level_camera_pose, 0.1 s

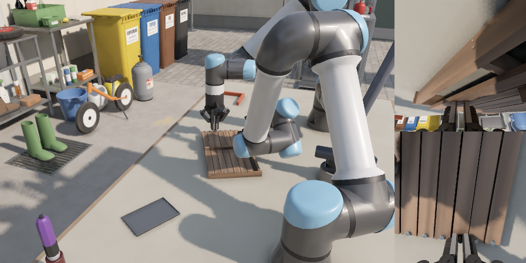R 63 638 1258, 1 100 0, -98 1 -18, 6. L 168 643 1176, -45 68 58, -79 0 -62, 8. Camera 1454, -1 47 88, 100 2 0
R516659565501600500402501482006 L542661544455568558421500438008

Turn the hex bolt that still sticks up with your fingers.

R516659565501600500402501482000 L542665544456570556421500438008
